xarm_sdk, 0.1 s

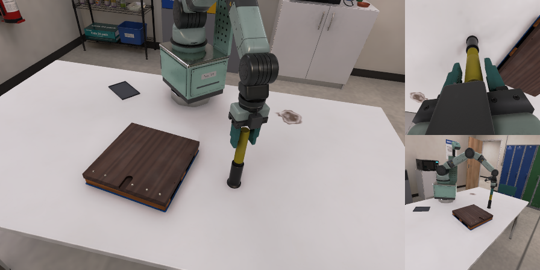R 163 543 194, 1 0 -100, 96 -27 0, 48. Camera 597 930 684, -45 -62 -65, -83 55 5
arm.set_servo_cartesian([163.0, 543.0, 194.1, 179.8, -0.3, 74.3])
arm.set_gripper_position(436)

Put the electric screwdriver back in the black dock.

arm.set_servo_cartesian([163.0, 543.0, 234.1, 179.8, -0.2, 74.3])
